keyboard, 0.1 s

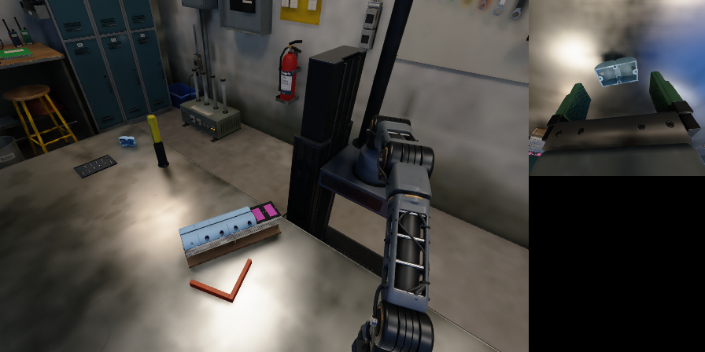R 224 639 185, -1 100 0, -16 0 -99, 94. Base. Camera 1476, 1 62 79, 100 -2 0

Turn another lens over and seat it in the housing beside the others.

-
